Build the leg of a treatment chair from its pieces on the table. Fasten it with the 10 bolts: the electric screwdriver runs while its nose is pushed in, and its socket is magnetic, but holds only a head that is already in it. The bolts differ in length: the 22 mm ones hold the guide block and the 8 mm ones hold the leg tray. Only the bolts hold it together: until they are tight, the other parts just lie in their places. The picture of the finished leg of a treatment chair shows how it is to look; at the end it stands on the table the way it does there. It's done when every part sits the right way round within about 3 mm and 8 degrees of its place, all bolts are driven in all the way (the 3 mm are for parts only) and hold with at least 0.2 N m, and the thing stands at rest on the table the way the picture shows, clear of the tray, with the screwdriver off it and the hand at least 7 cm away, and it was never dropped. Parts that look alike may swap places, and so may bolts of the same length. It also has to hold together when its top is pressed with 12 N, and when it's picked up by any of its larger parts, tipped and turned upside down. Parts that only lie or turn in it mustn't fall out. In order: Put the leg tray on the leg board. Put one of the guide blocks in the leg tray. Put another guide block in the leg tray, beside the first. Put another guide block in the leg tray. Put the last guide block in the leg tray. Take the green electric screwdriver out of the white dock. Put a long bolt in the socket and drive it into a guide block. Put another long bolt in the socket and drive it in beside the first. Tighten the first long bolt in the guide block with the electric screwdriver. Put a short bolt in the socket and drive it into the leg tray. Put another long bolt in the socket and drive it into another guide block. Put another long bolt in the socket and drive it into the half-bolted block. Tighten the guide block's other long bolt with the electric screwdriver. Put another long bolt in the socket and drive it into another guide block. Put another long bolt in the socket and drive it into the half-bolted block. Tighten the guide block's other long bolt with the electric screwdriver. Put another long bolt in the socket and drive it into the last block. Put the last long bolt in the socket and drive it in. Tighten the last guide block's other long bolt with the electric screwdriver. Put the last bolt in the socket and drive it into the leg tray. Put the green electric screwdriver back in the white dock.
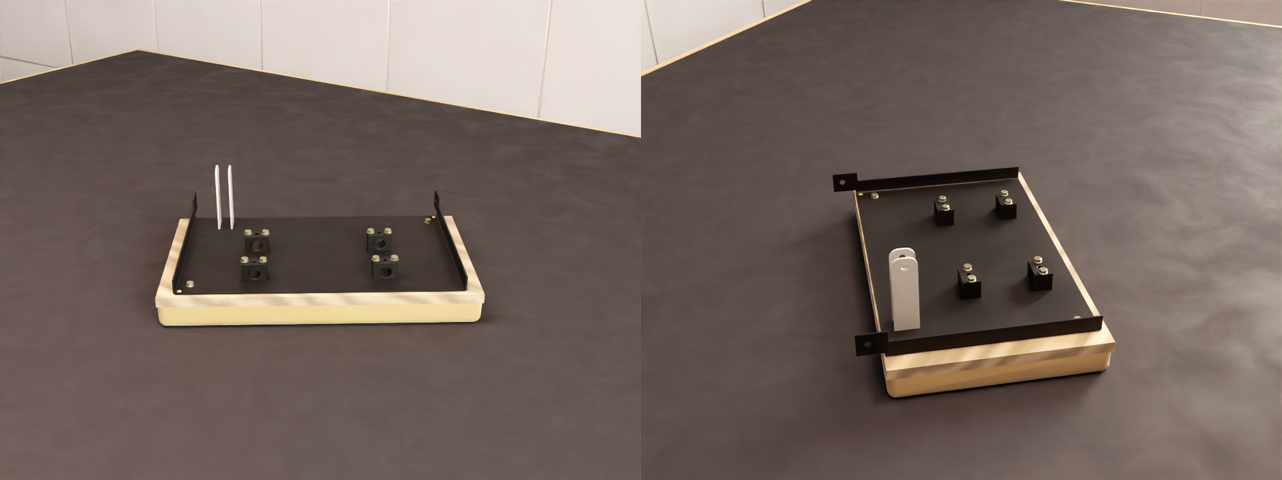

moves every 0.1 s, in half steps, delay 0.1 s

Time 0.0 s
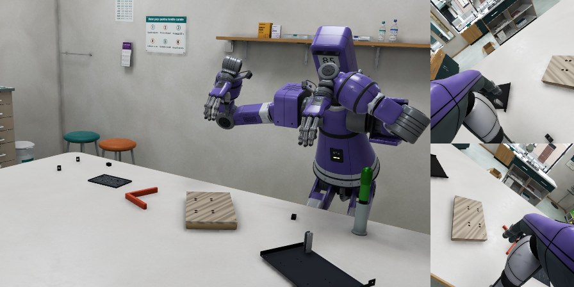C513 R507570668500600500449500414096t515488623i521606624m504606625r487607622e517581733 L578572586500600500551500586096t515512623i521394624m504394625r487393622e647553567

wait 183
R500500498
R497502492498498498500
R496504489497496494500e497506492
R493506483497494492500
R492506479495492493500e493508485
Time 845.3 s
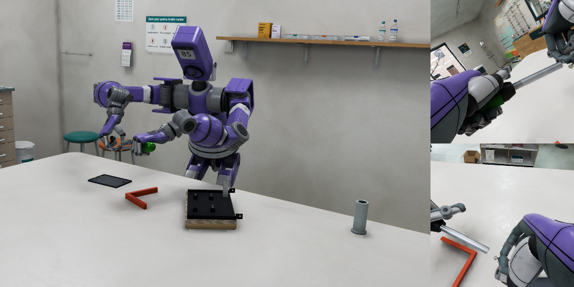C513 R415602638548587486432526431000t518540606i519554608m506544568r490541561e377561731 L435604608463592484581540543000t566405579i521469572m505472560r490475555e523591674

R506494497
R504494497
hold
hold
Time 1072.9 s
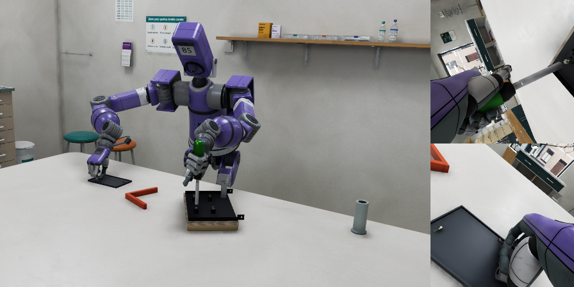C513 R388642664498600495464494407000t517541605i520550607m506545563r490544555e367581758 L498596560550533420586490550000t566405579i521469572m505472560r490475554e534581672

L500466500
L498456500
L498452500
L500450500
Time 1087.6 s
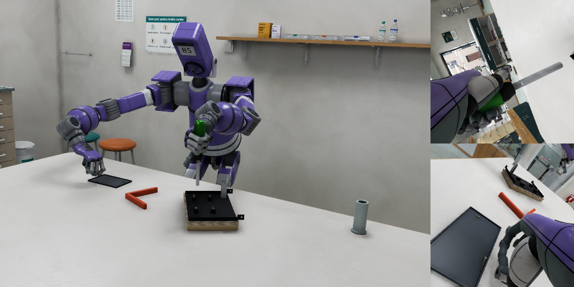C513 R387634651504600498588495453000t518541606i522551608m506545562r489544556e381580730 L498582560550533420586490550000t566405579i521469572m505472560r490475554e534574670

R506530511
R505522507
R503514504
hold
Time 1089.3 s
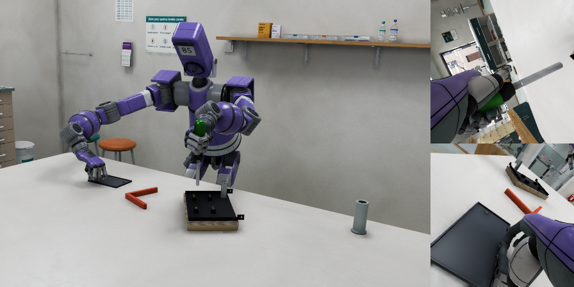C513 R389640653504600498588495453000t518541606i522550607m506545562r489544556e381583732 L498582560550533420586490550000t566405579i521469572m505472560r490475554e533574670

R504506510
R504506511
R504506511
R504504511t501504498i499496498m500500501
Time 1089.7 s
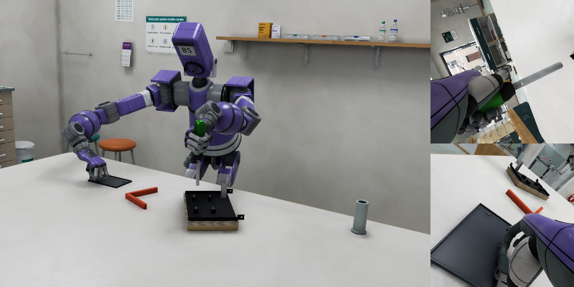C513 R390640654504600497588495453000t518541606i522550607m506545562r489544556e379584735 L498582560550533420586490550000t566405579i521469572m505472560r490475554e533574670

R504504511t501505498r500499500
R504502511t501506497i499495497
R506498509
R506500509
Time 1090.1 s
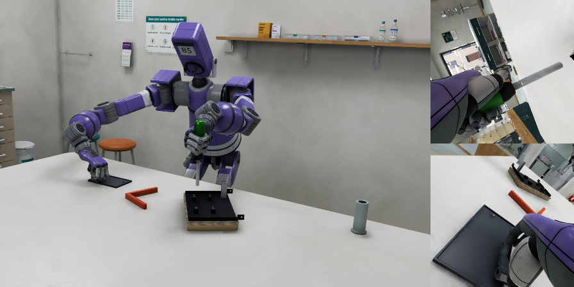C513 R390641657504600497588495453000t517541606i519551607m506545563r489543556e377584737 L498582560550533420586490550000t566405579i521469572m505472560r490475554e533574670

R504502511m500500499
R504502511r500501500
R506502509
R506502509
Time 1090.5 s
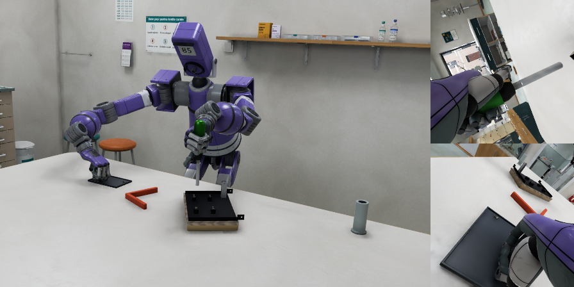C513 R392641659504600498588495453000t517541606i519551607m506545562r489543556e376585740 L498582560550533420586490550000t566405579i521469572m505472560r490475554e534574670

R503502508
hold
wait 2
R502500502
hold
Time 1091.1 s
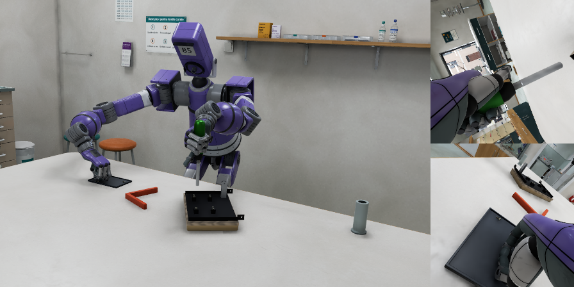C513 R392641660504600498588495453000t517541606i519551607m506545562r489544556e375585741 L498582560550533420586490550000t566405579i521469572m505472560r490475554e534574670

hold
R498500500e532570499
hold
hold
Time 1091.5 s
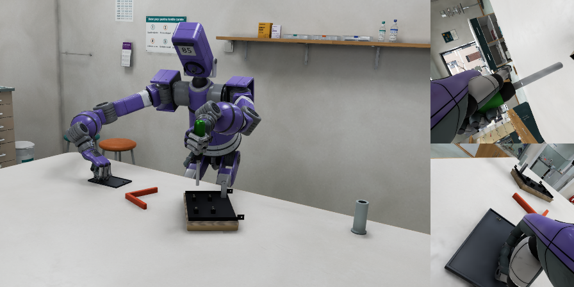C513 R393641659505600497589494454000t517541606i519551607m506545562r489544556e379592741 L498581560550533420586490550000t566405579i521469572m505472560r490475554e534574671

hold
Rt501503498i501498498m500500502r500499502
Rt501498500i500504500m500499504r500499505
Rt500493501i498509501m500497509r501497507
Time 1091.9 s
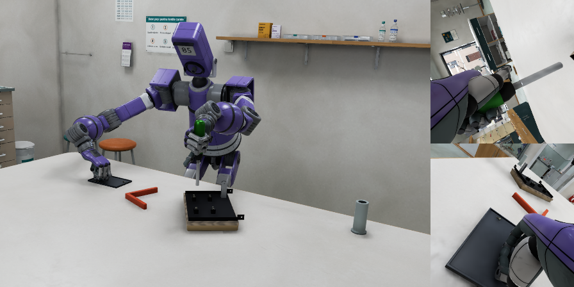C513 R392641660504600498588495453000t517540606i520551607m506545564r489543557e379594741 L498582560550533420586490550000t566405579i521469572m505472560r490475554e533574671

Ri499509501m500498508r500499506
Rt500495500i499506500m500500503r500499505
Rm500500502r500499503
Rm500501503
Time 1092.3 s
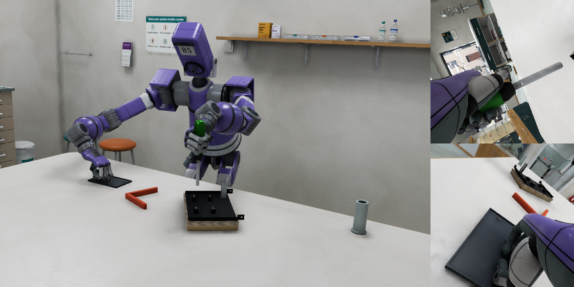C513 R392641660504600498588495453003t518534606i518561608m507543571r490541565e379594741 L498582560550533420586490550000t566405579i521469572m505472560r490475554e534574670

Rm500500502
Rm500501502
R500498502
R500490500
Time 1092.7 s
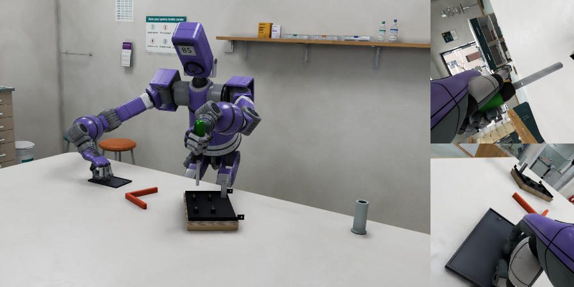C513 R392641660504600498588495453004t518533606i518561607m507543574r490540566e379594741 L498582560550533420586490550000t566405579i521469572m505472560r490475554e534574670

R496482501
R491470497
R487464496
R489464496
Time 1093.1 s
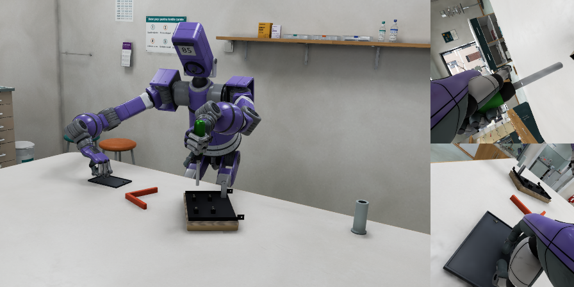C513 R391636659504600497588495453004t518533606i518561607m507544575r490540566e378592740 L498582560550533420586490550000t566405579i521469572m505472560r490475554e534574670

R491474497
R495486497
R498494498
hold
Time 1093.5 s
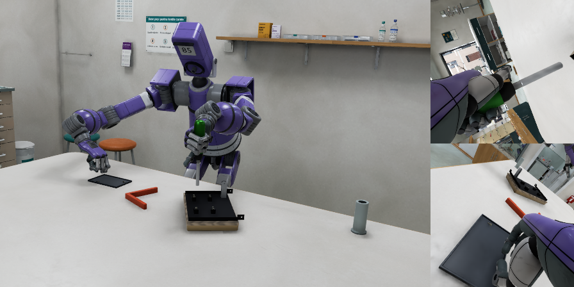C513 R389632659504600498588495453004t518533606i518561607m507544575r490540566e378590739 L498582560550533420586490550000t566405579i521469572m505472560r490475554e534574670

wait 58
R500496500t500499500
R500484498496504501500
R499468492491512508500
R497454484483524517500
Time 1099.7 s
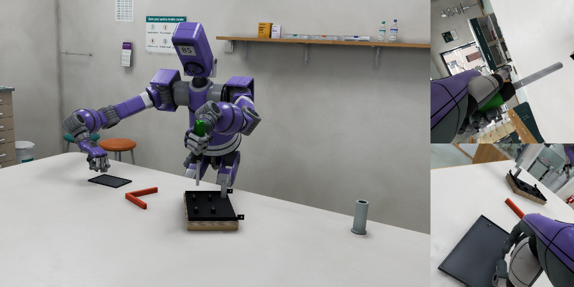C513 R389630658504600496587495452005t518532606i518561607m507544575r490540566e377589741 L498582559550533420586490550000t566405579i521469572m505472560r490475554e534574670

R497452472476536524500
R498472466471544529500
R501498467474540527500
R502512477481528519500
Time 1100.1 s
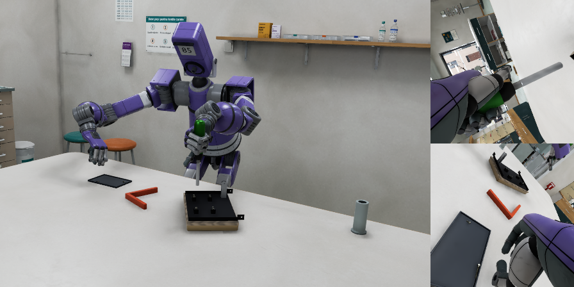C513 R388623652482597481573500431005t518532606i518561607m507544575r490540566e373589748 L498582560550533420586490550000t566405579i521469572m505472560r490475554e533574671

R502512487490514510500
R501508496
hold
hold
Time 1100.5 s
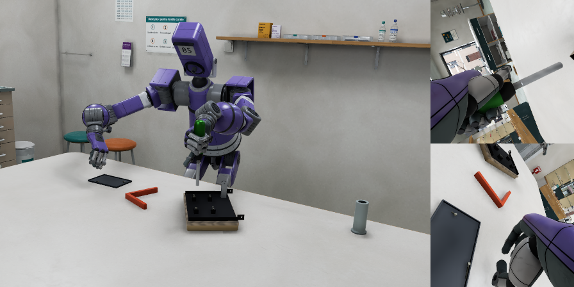C513 R388625649474594477566500425005t518532606i518561607m507544575r490540566e373590749 L498582560550533420586490550000t566405579i521469572m505472560r490475554e533574671

hold
hold
hold
R500500500
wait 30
R498504500505494495500t500502500i500499500m500500499
R496512501512482488500t500504499i500496499m500500497r500500497
